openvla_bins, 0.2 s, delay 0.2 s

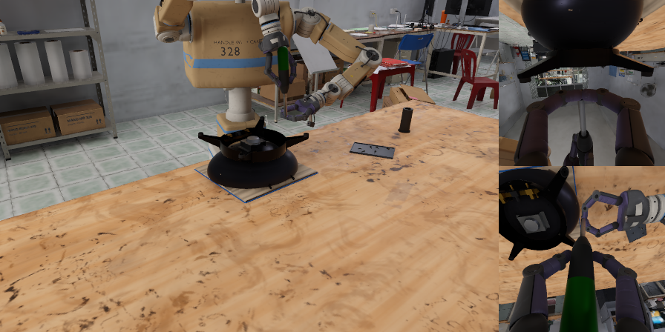R 111 -270 1187, 27 94 22, 86 -34 40, 26, tips 0 -22 146, 0 21 146. L 120 -159 1252, -73 44 -52, 67 32 -67, 0, tips 0 7 130, 0 -6 130. Base. Camera 542, 0 -90 -43

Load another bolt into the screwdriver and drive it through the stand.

128 126 127 128 128 128 23 128 128 128 128 128 128 128 128 128 128 128 128 0 128 128 128 128 128 129 128 128 128
